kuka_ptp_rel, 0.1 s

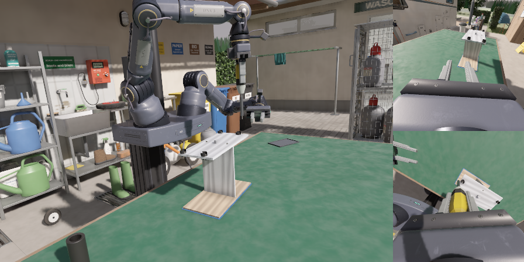R joints 0 38 44 81 -40 87 8, 475 -57 396, 0 0 -100, 65 -76 0, 33. L joints 86 103 85 112 124 -48 -67, 438 148 206, 34 -92 -19, -94 -35 0, 32. Torso joints 595. Base. Camera 929 -908 436, -61 76 -23, 79 61 -7

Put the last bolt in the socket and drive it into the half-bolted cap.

R: PTP_REL {A1 1.10, A2 -0.03, A3 -0.44, A4 1.41, A5 -0.24, A6 -1.70, A7 -0.19}
R: GRIP(0.0)
